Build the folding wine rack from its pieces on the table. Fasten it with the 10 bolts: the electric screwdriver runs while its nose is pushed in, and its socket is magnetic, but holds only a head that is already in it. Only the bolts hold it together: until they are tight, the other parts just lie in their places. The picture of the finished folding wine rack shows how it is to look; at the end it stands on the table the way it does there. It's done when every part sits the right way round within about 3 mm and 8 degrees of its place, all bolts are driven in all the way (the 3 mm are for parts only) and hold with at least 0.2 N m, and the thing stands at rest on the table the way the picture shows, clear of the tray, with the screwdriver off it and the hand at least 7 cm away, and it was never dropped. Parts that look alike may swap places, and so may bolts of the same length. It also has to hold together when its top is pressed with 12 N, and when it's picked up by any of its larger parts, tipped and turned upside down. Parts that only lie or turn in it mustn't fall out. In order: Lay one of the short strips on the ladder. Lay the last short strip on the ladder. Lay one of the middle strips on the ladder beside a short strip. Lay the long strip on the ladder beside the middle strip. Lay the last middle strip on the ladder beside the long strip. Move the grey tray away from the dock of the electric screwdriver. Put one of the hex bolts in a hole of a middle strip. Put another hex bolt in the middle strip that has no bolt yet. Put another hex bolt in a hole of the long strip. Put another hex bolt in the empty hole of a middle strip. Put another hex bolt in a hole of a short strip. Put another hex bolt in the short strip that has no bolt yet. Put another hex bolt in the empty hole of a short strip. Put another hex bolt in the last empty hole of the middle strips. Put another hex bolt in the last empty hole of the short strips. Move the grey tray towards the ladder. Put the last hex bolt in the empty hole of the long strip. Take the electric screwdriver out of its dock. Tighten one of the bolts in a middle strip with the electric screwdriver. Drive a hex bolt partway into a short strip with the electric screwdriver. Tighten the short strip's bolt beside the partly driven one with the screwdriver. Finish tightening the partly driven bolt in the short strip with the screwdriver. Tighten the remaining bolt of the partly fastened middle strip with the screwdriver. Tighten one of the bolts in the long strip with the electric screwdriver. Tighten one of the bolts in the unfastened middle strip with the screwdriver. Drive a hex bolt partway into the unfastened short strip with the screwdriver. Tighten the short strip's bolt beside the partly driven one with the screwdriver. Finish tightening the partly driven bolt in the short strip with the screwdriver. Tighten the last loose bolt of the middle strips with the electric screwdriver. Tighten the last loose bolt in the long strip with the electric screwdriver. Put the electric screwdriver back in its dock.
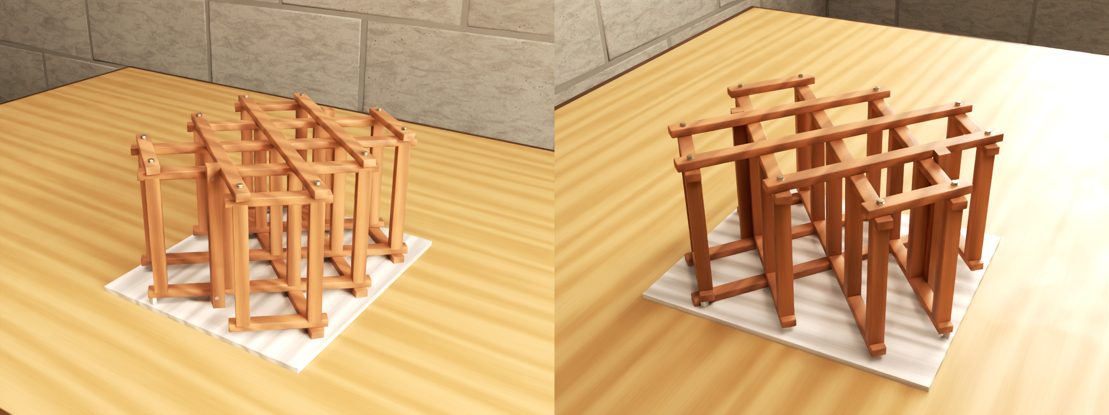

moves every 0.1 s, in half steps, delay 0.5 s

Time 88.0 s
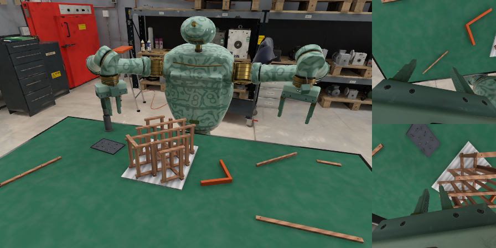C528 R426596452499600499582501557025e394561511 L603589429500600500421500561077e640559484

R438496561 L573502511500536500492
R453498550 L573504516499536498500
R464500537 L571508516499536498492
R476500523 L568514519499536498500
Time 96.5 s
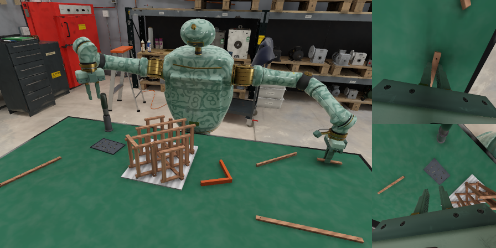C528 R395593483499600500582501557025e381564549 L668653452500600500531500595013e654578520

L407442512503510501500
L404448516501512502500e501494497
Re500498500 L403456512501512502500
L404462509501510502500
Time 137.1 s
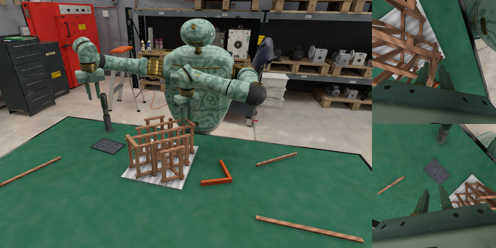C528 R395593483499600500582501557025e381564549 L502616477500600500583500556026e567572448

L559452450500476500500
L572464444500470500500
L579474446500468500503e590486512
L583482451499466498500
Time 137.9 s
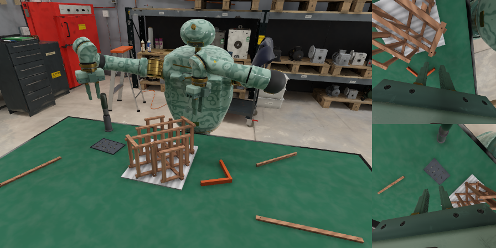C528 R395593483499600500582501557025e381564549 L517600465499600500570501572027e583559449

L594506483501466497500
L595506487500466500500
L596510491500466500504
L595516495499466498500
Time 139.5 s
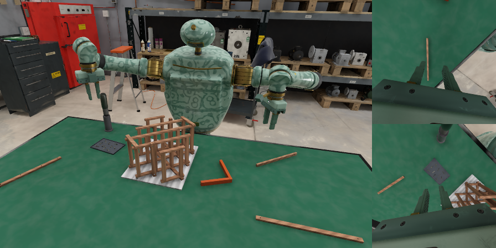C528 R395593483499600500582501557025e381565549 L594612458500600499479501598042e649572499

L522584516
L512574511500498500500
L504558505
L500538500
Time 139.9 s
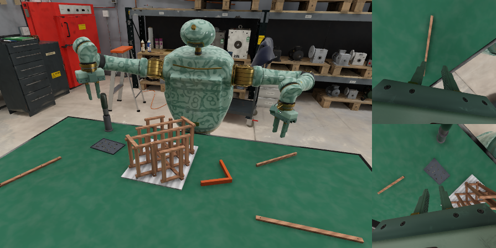C528 R395593483499600499582501557025e381565549 L610628465500600499464501593039e654576520

L499520498e501508496
L499508498
hold
hold
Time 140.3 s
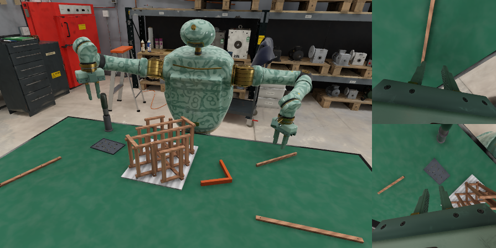C528 R395593483499600500582501557025e381565549 L614645467500600500461500592039e654578526

hold
hold
hold
hold
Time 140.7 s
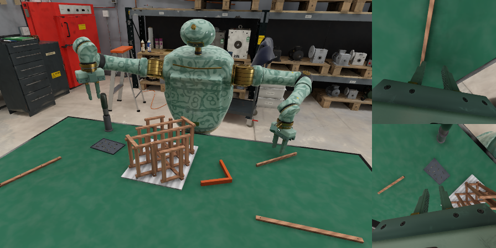C528 R395593483499600500582501557025e381564549 L614649467500600500461500592039e654579524

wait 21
L499500498
L499500492
L499502484
L497504478
L497510478
L496516482
L497518491
L499518498
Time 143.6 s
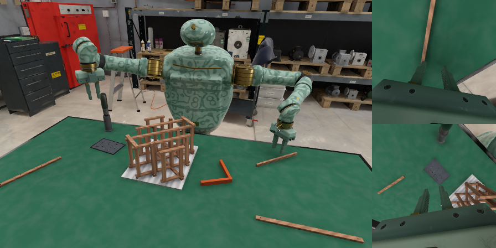C528 R395593483499600500582501557025e381564549 L614649466500600500461500592039e654578524

L499514503
L499510503
L499506503
hold
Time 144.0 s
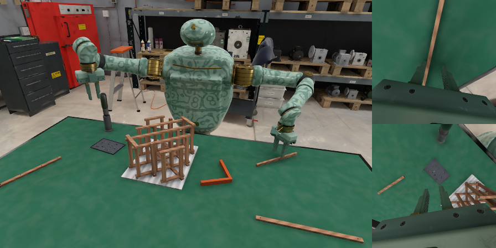C528 R395593483499600500582501557025e381564549 L613652461500600500461500592039e654578517

L499502503
hold
L499498504
L497496505
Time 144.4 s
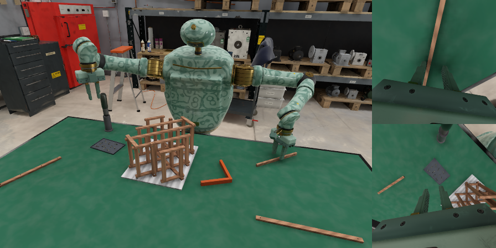C528 R395593483499600500582501557025e381564549 L613655461500600500461500592039e653578516

L498494507
L498494507
L498496507
L496496508
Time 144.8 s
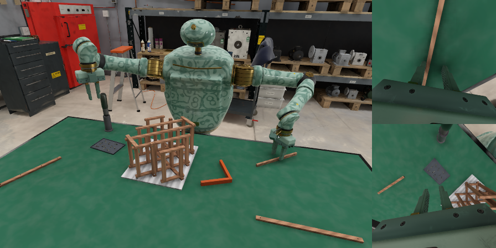C528 R395593483499600500582501557025e381564549 L613655462500600500461500592039e653578516

L496494508
L496494508
L497494505
L501492502
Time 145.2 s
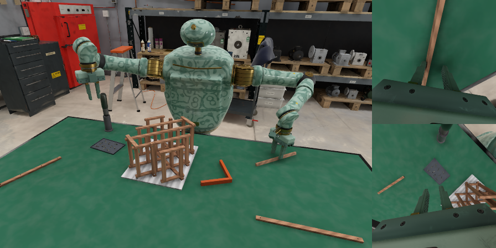C528 R395593483499600500582501557025e381564549 L612654463500600499462501592039e654578517

L506490498
L513488494
L516488490
L516492490
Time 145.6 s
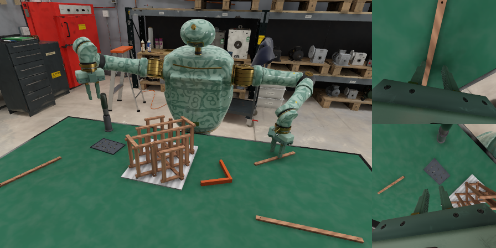C528 R395593483499600500582501557025e381564549 L612653464500600499461501592039e654578519

L513496494
L509500497
hold
L502500499
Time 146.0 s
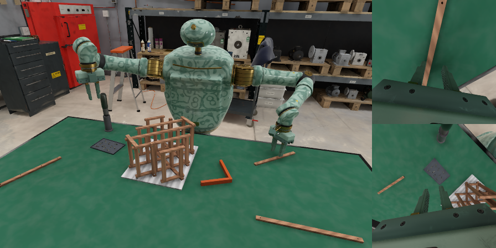C528 R395593483499600500582501557025e381564549 L613651464500600500461500592039e654578520

hold
hold
hold
hold
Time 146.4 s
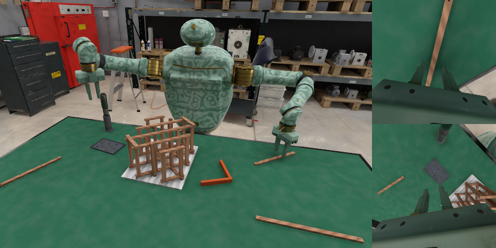C528 R395593483499600500582501557025e381564549 L616651462500600500461500592039e654578520

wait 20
L498498501
L494500500
L489504498
L488512496
L490516495
L492518496
L497518499
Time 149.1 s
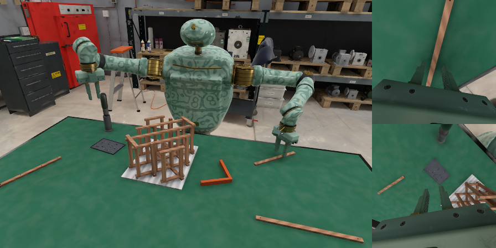C528 R395593483499600500582501557025e381564549 L615651462500600500461501592039e654577520

L502514499
L502510499500500500495
L502506499
hold
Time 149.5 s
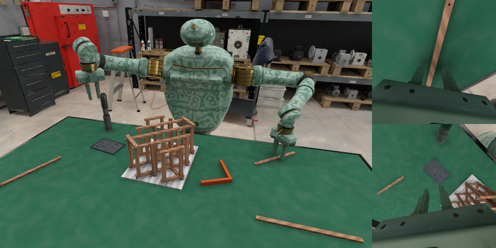C528 R395593483499600500582501557025e381564549 L613653461500600500461500592039e654577517

hold
L501500502500500500466
hold
hold
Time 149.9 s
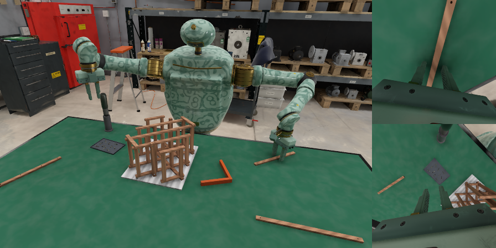C528 R395593483499600500582501557025e381564549 L613656461500600500462500592034e653577515

hold
hold
hold
hold
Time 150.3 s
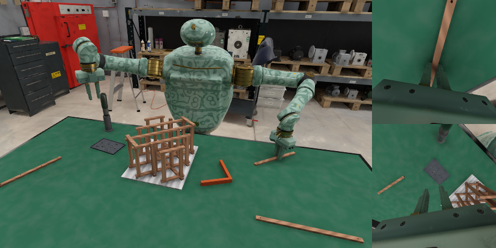C528 R395593483499600500582501557025e381564549 L613656461500600500462500592014e653577515

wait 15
L500496500
L498488501
L500474500e503506514
Re501496502 L502458499
L502450499e502504518
L503448501
L501456502
L498464501
L499474503
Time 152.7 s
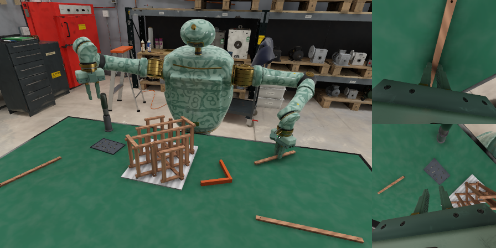C528 R395593483499600500582501557025e381564549 L613653461500600500461500592013e654578517

L499482503
L500490500
hold
hold
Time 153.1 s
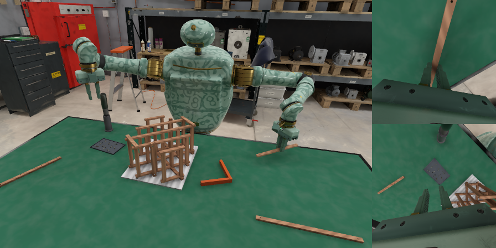C528 R395593483499600500582501557025e381565549 L614643461500600500462501592013e654578519

hold
hold
hold
B500501496
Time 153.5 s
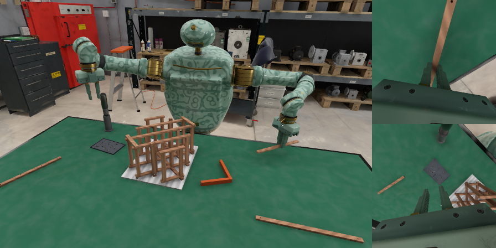C528 R395593483499600500582501557025e381565549 L613639461501600500462500592013e654578519

B499504484
B499507469
B498510455
B498513443
B498515434
B497516428
B497516428
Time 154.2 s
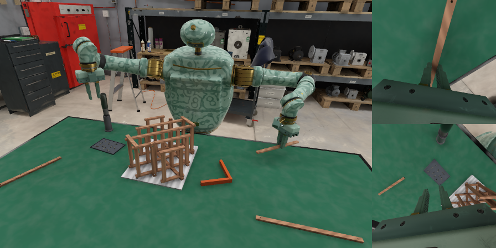C528 R394593485499600500583501556025e381565551 L612639459500600500463500593013e654578517

B497516431
B498515438
B498512448
B498509461
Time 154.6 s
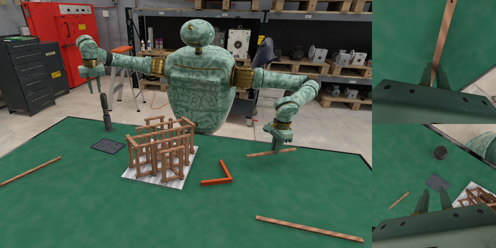C528 R388593510499600500592501539025e388565581 L597639443500600500481500598013e647578489

B499505476
hold
hold
hold
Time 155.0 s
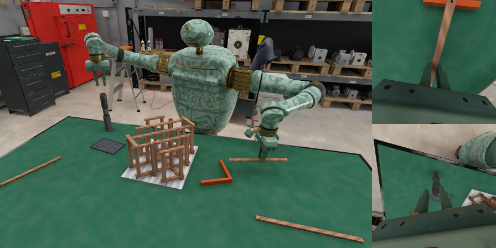C528 R386593537499600500598501520025e400565605 L578639431500600500501500600013e637578467

hold
hold
hold
hold
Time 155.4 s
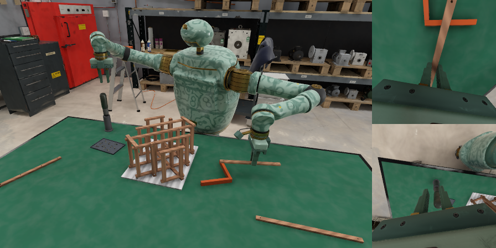C528 R387593545499600500599501514025e403565611 L572639428501600500507500600013e634578462

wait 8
L494496502500498500500
L486490503500494500500
L472480505500488500500
L460472507500480500500
L449464507500472500500
L442460505500466500500
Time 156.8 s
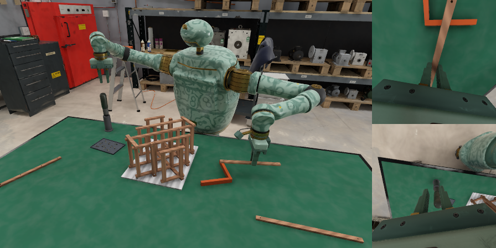C528 R387593545499600500599501515025e403565610 L572639428500600500507500600013e634578462

L439460506500466500500
L435460507500464500500
L437458507501464502500
L439456508501462502500
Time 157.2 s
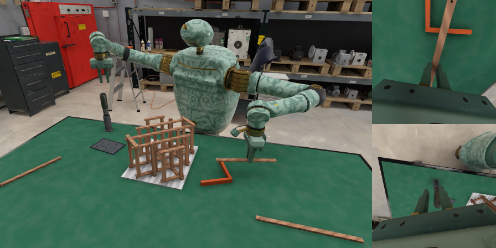C528 R387593545499600500599501515025e403565610 L566636429501600500498500600013e631576458

L442458509500462500500
L442460509500462500500
L442462509500464500500
L440462510500464500500e443468469
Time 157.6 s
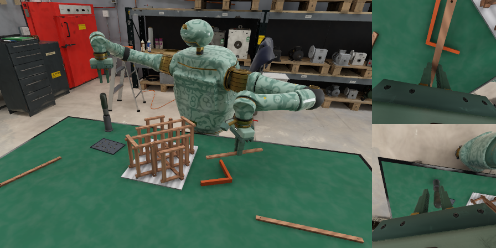C528 R387593545499600500599501515025e403565610 L551626430501600499469501595013e620574445

Re500500500 L440464510500464500500
L437462508501462502500e441464476
L439464506501462502500
L437460507498462501500
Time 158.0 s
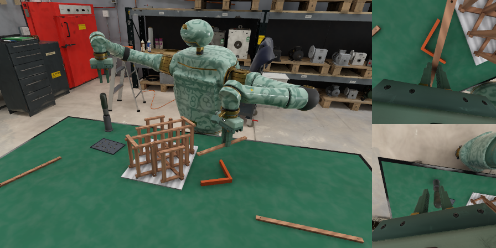C528 R387593545499600500599501515025e403565610 L538617432501600499444501583013e608570436

L437462508498464501500
L440466510501464502500
L439468508501464502500
L439468506500462500500
